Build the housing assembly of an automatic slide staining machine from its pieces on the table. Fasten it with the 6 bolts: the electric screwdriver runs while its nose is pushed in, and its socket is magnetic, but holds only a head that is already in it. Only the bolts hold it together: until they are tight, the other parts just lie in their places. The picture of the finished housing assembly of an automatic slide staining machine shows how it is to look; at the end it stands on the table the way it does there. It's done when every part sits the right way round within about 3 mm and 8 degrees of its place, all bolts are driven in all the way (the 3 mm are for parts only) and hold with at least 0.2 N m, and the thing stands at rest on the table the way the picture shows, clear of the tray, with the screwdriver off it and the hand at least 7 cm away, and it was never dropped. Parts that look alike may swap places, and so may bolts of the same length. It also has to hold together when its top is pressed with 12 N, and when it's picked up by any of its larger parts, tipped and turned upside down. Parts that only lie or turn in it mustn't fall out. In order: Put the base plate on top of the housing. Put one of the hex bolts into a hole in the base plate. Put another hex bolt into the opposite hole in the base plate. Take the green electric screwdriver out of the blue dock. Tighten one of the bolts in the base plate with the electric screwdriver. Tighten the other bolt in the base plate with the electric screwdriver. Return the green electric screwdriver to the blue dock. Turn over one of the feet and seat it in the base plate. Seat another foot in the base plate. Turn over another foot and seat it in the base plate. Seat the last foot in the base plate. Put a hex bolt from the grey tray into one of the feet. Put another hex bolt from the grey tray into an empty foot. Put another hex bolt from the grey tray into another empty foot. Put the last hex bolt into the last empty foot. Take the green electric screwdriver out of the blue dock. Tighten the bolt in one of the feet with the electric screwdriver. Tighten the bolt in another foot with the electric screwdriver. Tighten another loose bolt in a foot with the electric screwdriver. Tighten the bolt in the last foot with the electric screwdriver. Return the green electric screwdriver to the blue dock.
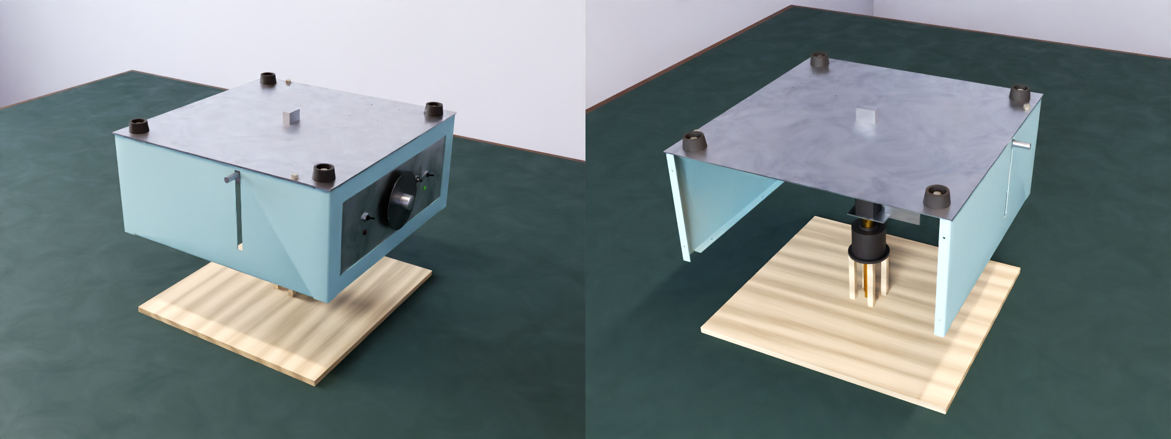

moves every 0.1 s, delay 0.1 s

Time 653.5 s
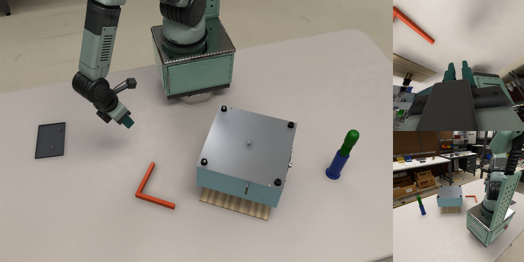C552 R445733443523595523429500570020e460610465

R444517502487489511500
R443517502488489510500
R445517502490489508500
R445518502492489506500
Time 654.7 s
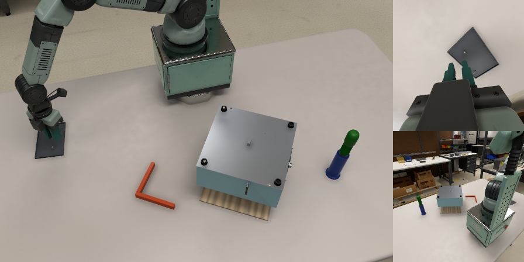C552 R382758446501600500408501539020e424634475

R491510501
hold
R499501499
hold
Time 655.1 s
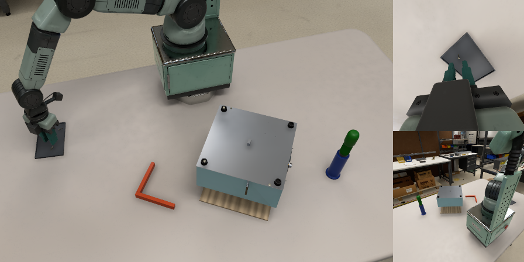C552 R378761446500600500407500538020e421639475

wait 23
R500500500500500500490
R500503501
R500507503500499500500
R500512505
R501516505500499500500
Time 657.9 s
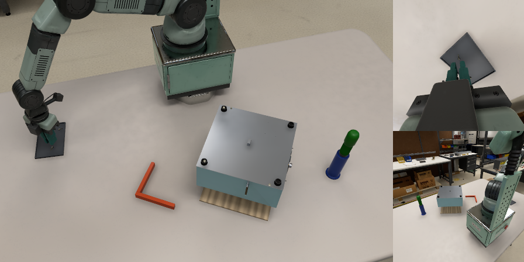C552 R378763447500600500407500537009e421640475

R501516504500499500500
R501513502
R500509501
R500505501
